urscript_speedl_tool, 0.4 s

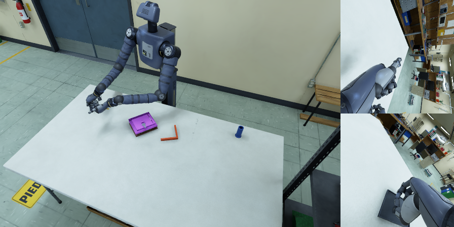R -667 1253 1314, -7 99 7, -97 -6 -22, 0, tips 18 38 106, 20 51 108, 7 45 62, -10 43 56, -22 42 51. L -593 1065 1135, -94 -15 31, 32 -68 66, 0, tips 65 -96 80, 22 -32 67, 5 -29 64, -12 -30 66, -28 -40 73. Base. Camera 2042, 0 71 70, 100 0 0

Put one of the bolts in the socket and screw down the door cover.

speedl(in_tool([0.034, -0.020, -0.034, 0.02, -0.23, -0.66]), a=5) # right
rq_move(255) # right
set_thumb([0.000, 0.000, 0.000]) # right
set_index([0.000, 0.000, 0.000]) # right
set_middle([0.000, 0.000, 0.000]) # right
set_ring([0.000, 0.000, 0.000]) # right
set_little([0.000, 0.000, 0.000]) # right
speedl(in_tool([-0.060, -0.046, 0.015, -0.03, 0.03, 0.07]), a=5) # left
rq_move(255) # left
set_thumb([0.000, 0.000, 0.000]) # left
set_index([0.000, 0.000, 0.000]) # left
set_middle([0.000, 0.000, 0.000]) # left
set_ring([0.000, 0.000, 0.000]) # left
set_little([0.000, 0.000, 0.000]) # left
set_base([0.000, 0.000, 0.000])
